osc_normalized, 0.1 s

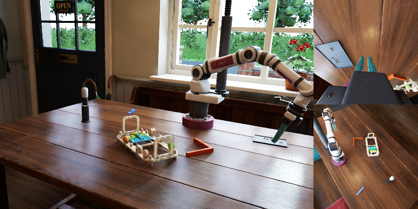R 167 411 59, -3 -38 -92, 98 -20 5, 11. Camera 1375 488 471, -85 -46 -24, -49 87 3

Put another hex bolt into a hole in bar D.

[-0.138, 0.053, -0.011, 0.010, 0.008, 0.020, 0.71]
